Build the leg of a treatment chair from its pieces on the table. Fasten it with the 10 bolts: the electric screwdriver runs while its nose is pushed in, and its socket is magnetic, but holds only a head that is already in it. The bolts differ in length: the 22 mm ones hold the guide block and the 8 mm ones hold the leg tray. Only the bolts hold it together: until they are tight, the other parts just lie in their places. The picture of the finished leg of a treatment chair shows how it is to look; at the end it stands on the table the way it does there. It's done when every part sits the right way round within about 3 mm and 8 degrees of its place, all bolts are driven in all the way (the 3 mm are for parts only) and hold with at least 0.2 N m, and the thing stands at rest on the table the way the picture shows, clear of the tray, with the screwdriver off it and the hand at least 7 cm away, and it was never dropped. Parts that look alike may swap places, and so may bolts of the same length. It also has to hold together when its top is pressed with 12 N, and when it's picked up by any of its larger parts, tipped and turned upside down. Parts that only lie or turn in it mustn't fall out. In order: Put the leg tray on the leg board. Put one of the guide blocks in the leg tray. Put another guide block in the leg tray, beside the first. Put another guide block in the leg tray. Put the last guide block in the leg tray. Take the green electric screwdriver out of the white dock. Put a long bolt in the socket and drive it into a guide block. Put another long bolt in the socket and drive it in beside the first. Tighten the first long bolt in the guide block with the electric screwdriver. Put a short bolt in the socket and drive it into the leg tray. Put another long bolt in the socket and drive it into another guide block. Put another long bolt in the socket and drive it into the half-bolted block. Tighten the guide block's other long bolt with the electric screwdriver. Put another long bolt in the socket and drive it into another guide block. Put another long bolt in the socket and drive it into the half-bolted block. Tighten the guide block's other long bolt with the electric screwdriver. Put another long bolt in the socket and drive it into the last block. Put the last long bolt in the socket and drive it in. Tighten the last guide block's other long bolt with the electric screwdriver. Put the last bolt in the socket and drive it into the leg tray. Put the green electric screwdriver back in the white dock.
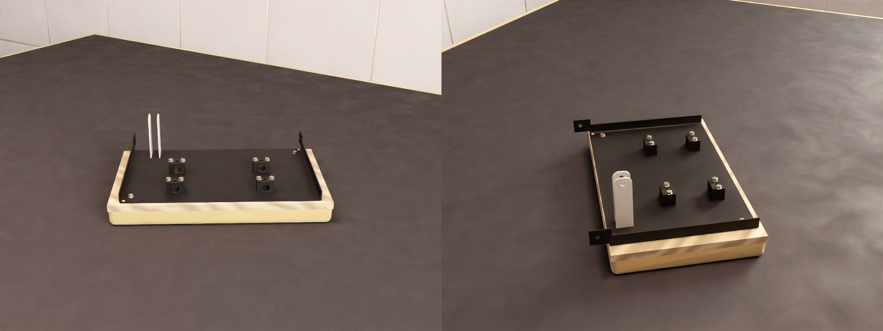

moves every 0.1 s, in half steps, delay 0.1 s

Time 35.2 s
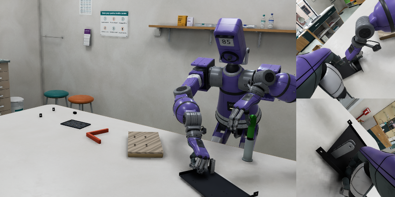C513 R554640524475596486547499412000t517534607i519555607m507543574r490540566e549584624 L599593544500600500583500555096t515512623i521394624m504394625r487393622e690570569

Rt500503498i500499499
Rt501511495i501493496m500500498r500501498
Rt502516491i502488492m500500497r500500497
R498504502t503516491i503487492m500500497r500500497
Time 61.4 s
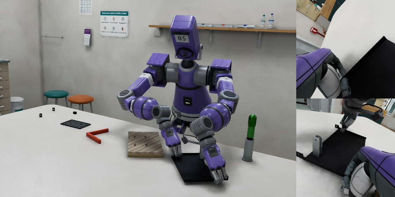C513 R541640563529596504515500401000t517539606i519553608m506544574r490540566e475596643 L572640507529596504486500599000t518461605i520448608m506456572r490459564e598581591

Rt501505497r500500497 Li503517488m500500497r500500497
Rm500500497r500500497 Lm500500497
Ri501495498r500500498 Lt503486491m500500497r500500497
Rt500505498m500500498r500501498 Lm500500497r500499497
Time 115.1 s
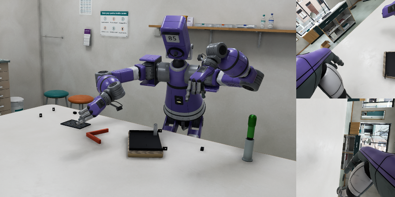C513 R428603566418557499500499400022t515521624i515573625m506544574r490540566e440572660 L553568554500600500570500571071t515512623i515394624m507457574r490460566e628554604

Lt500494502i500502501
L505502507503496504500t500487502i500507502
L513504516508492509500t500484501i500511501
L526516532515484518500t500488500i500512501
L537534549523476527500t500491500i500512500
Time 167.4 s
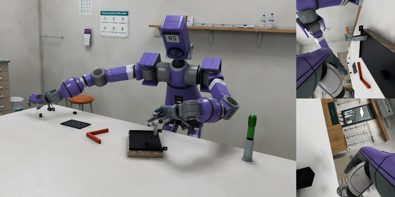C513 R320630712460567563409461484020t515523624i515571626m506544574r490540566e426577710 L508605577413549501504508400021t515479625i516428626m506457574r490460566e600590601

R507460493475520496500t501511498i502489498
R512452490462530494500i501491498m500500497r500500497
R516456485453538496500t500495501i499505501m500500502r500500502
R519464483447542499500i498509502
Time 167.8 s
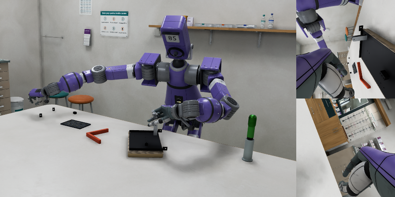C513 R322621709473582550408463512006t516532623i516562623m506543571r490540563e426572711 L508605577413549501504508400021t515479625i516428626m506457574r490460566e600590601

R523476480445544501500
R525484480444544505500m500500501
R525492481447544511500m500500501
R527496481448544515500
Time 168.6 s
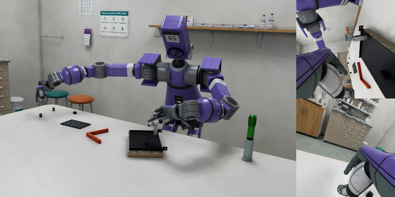C513 R333620698467594496443484581017t515525624i515569625m507544574r490540566e426567720 L508605577413549501504508400021t515479625i516428626m506457574r490460566e600590601

R530534477457544532500
R529542477461540533500
R521544482472530527500
R516542487481522517500
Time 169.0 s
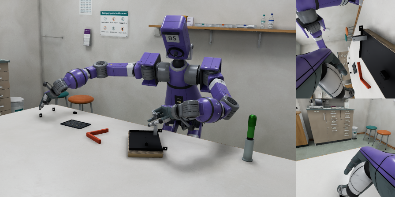C513 R338627693444582484469497595017t515525624i515569625m507544574r490540566e427567723 L508605577413549501504508400021t515479625i516428626m506457574r490460566e600590601

R509530492491512508500
R504518497496504503500
hold
hold
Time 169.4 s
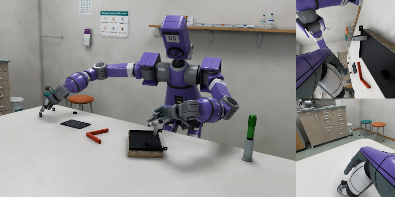C513 R339632692440579484475501597017t515525624i515569625m507544574r490540566e427569722 L508605577413549501504508400021t515479625i516428626m506457574r490460566e600590601

hold
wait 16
R502504500
R502512500
R502518500
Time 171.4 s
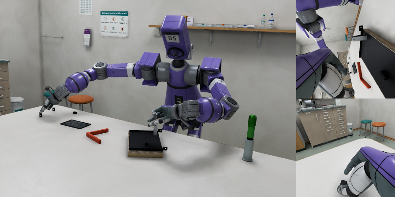C513 R339633692441579484474501597017t515525624i515569625m507544574r490540566e427569721 L508605577413549501504508400021t515479625i516428626m506457574r490460566e600590601

R500520500
R500516502
hold
Rt500505500i500495500
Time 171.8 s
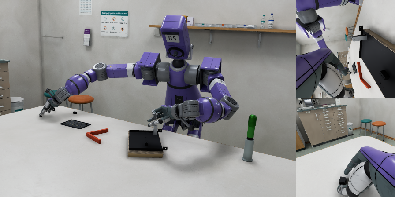C513 R339636693441579484474501597017t515525624i515569625m507544574r490540566e427570720 L508605577413549501504508400021t515479625i516428626m506457574r490460566e600590601

R500502500
Ri500495500
Rt500504500i501495500
Ri501495500
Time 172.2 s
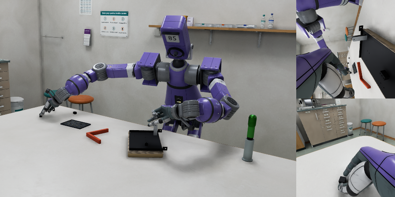C513 R339636693441579484474501597008t515530624i515563625m507544574r490540566e427570720 L508605577413549501504508400021t515479625i516428626m506457574r490460566e600590601

Rt499503500i500495500
Rt499504500i500495500
Rt500504500i501495500
Rt500501500i500498500
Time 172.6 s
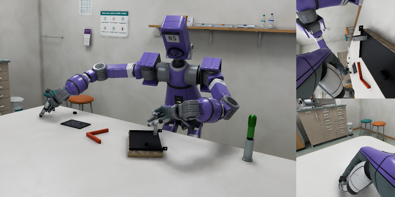C513 R339636693441579484474501597003t515533625i516559626m507544574r490540566e427570720 L508605577413549501504508400021t515479625i516428626m506457574r490460566e600590601

Rt501507498i501493497m500500499r500500499
Rt502514495i502487494m500500497r500500497
Rt502517494i503484493
Rm500500497r500500497
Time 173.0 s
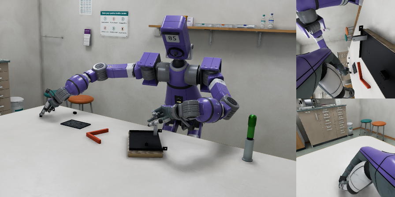C513 R339636693441579484474501597001t515534624i516557625m507544572r490540563e427570720 L508605577413549501504508400021t515479625i516428626m506457574r490460566e600590601

Rt502516494i503484494m500500497r500500497
Rm500500497
Rm500500497r500500497
Rm500500497
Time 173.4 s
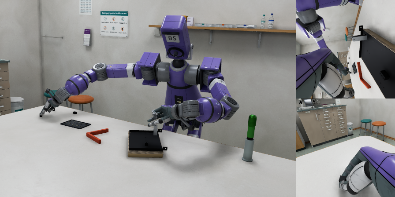C513 R339636693441579484474501597001t515534624i517557625m507544568r490540559e427570720 L508605577413549501504508400021t515479625i516428626m506457574r490460566e600590601

Rm500500497r500501497
Rm500500497
Rm500500497r500501498
Rm500501498r500501499
Rm500501498r500501499
Rr500502499
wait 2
Rt503516495
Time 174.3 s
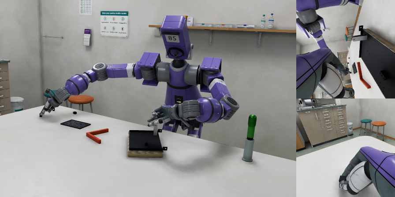C513 R339636693441579484474501597002t515534624i517557625m507545562r490543556e426570720 L508605577413549501504508400021t515479625i516428626m506457574r490460566e600590601

hold
hold
hold
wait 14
Rt503516494
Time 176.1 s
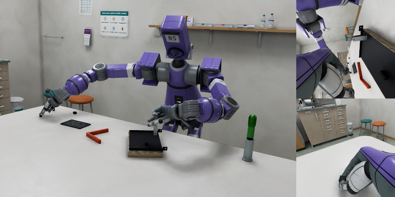C513 R339636693441579484474501597002t516534624i517557625m507545562r490543556e426570720 L508605577413549501504508400021t515479625i516428626m506457574r490460566e600590601

hold
hold
hold
Rt503516495
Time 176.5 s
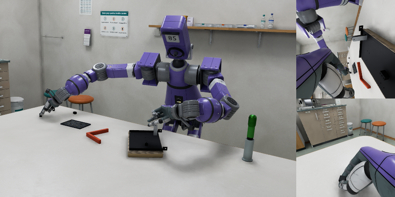C513 R339636693441579484474501597002t516534624i517557625m507545562r490543556e426570720 L508605577413549501504508400021t515479625i516428626m506457574r490460566e600590601

hold
hold
hold
hold
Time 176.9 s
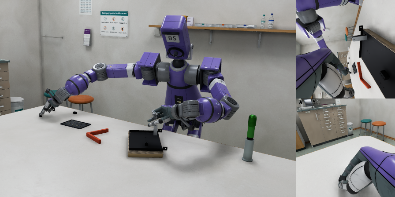C513 R339636693441579484474501597002t516534624i517557625m507545562r490543556e426570720 L508605577413549501504508400021t515479625i516428626m506457574r490460566e600590601

hold
R500498500 L500494500
R500494500 L502484500502498498500
R502482498502498500500 L510466498501490494500
R505466495502492498500 L522442496502474487500
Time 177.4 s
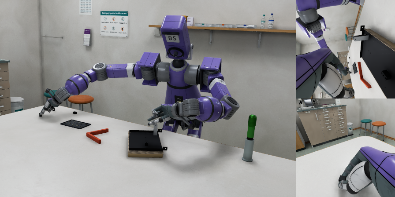C513 R339634692441579484474500597002t516534624i517557625m507545562r490543556e427570721 L508602577414551499507508401021t515479625i516428626m506457574r490460566e602589601

R510452488503478493500 L536426496503458481500
R516444475506462489500 L550426496506446477500e592450507
R524442459509446484500 L561434492510438474500
R530448450511438482500 L569450488514434473500
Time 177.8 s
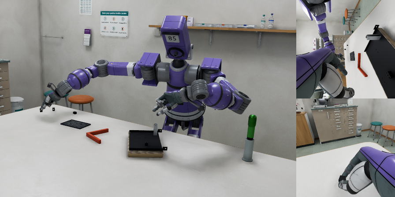C513 R343624687452584474452499587002t517534624i517557625m507545562r490543556e428564729 L518589575429564472542507410021t515479625i516428626m506457574r490460566e619579602

R535456443515434481500 L573460486516432475500
R538464439518432485500 L575470485520432476500
R542470434520430486500t502516494 L578476483525432478500e559446526
R545474433520432488500 L580482480527434479500
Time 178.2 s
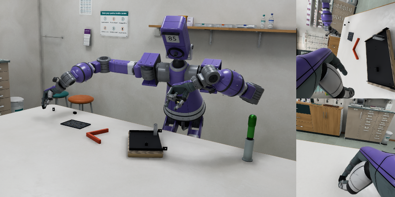C513 R351616675476592468417498555002t517534624i517557625m507545562r490543556e430559734 L534582571460579454580506441021t515479625i516428626m506457574r490460566e633569606

R549476431523432490500 L579488478528434483500
R551480428523432494500 L579492478528434487500
R554484424524432496500 L579496478531434491500
R560484421524432498500 L581500476532432495500
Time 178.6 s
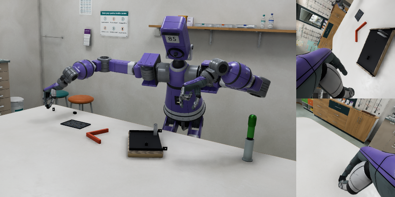C513 R362612660494597477401497511002t517534624i517557625m507545562r490543556e430560733 L552581566489591459599505484021t515479625i516428626m506457574r490460566e641563612

R565484420523430502500 L583506474532432499500e531484527
R568488423521432506500 L583512474531432501500
R570492425522432508500 L583516474531434505500
R572496425522432510500 L583524474532432507500
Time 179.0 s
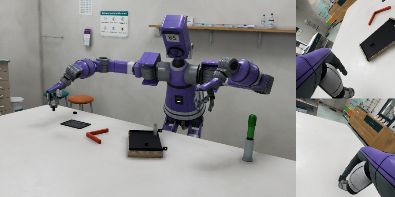C513 R376610644499600492408496462002t517534624i517557625m507545562r490543556e428561728 L570583561504598480594503533021t515479625i516428626m506457574r490460566e648561617

R575492426518432513500 L578528472528436509500
R581492429517432515500 L571538478522444512500
R590494432515432518500 L558540482516456511500
R591498438513434518500 L535532490509476507500
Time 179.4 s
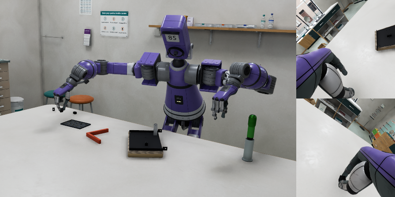C513 R392608630489599502436495423002t517534624i517557625m507545562r490543556e427564722 L584590557501600498574501568021t515479625i516428626m506457574r490460566e653562623

R593502438512432520500 L517522495504488501500
R593504438510432521500 L506512497
R595504441506432523500e497508468
R600506444502432524500
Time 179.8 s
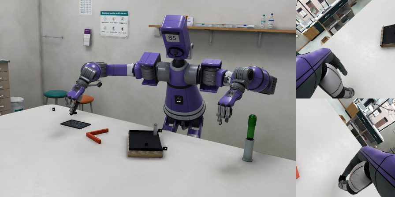C513 R410609617473596500480495402002t517534624i517557625m507545562r490543556e426567716 L586593556500600500570500571021t515479625i516428626m506457574r490460566e654563624

R603506448500432522500
R601510452497434521500
R598508455494434521500t501516495e499510472
R598512455492434522500
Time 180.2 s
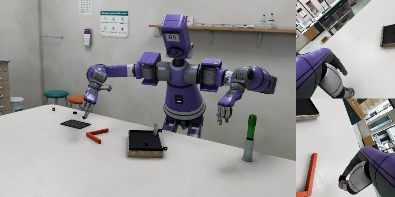C513 R430610606461590483528494404002t516534624i517557625m507545562r490543556e425569710 L586593556500600500570500571021t515479625i516428626m506457574r490460566e654563624

R598512455489434520500
R598512457487434518500 L500498500
R597514461484436515500t502516494
R599518461484434515500
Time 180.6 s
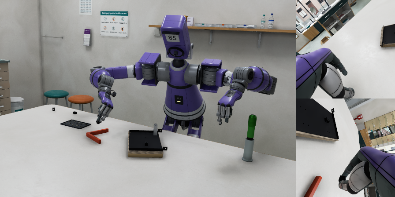C513 R451612596462582457569494428002t516534624i517557625m507545562r490543556e426573703 L586593556500600500570500571021t515479625i516428626m506457574r490460566e654563624

R595522462482436513500e507518456
R595524462480436512500
R591526464479436508500
R590530466479434506500
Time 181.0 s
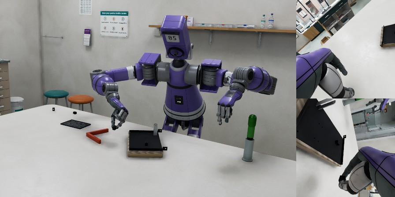C513 R471616587481572434594493466002t516535624i517557625m507545562r490543556e427578693 L586593556500600500570500571021t515479625i516428626m506457574r490460566e654563624

R584536467478438504500
R574540469480448501500
R559542476484460501500
R542540483490476502500
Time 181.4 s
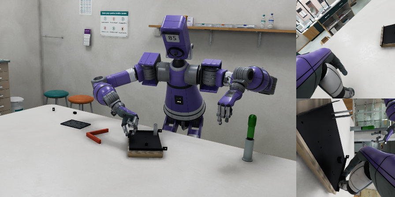C513 R487624581507563422600493503002t516535624i517557625m507545562r490543556e433588683 L586593556500600500570500571021t515479625i516428626m506457574r490460566e654563624

R527530489496490501500
R513520494
R504510497
R500504500
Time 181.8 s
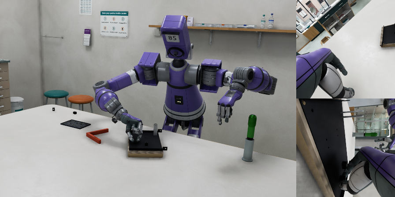C513 R490629579510562422599493508002t516535624i517557625m507545562r490543556e435592681 L586593556500600500570500571021t515479625i516428626m506457574r490460566e654563624

hold
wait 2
Rt503516495
hold
hold
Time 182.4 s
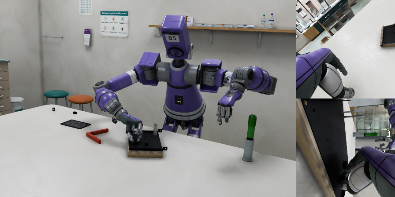C513 R490629579510562422600493507002t516534624i517557625m507545562r490543556e435592681 L586593556500600500570500571021t515479625i516428626m506457574r490460566e654563624

hold
Rt502516494
hold
hold
hold
